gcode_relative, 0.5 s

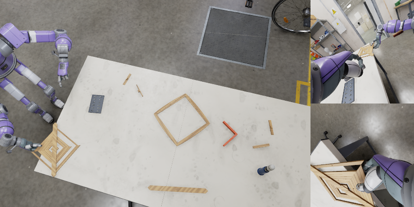R 632 -273 0, 78 61 -13, -5 -14 -99, 28, tips 15 25 124, 21 68 125, 4 69 126, -13 69 122. L 500 192 164, 11 -18 -98, -52 83 -21, 0, tips 32 -78 95, 29 -110 122, 6 -40 64, -10 -38 59. Base. Camera 1581 -87 1689, -26 30 -92, 80 59 -3

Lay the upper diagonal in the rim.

T1 G91 G1 X-29.3 Y-23.4 Z0.0 A0.0 B0.0 C0.0 S28.6
